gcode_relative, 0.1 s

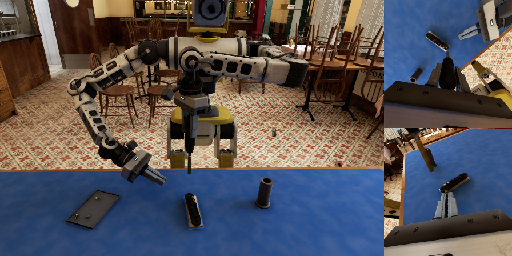R 380 -166 79, 30 85 -43, 94 -33 0, 4. L 379 -75 263, 0 -1 -100, -86 -50 0, 31. Base. Camera 1024 -98 588, -90 4 -44, 4 100 2

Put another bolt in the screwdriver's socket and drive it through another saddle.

T1 G91 G1 X-2.3 Y15.7 Z-1.9 A4.0 B-1.7 C-2.8 S6.1
T2 G91 G1 X0.0 Y0.0 Z0.0 A0.0 B0.0 C0.0 S0.0
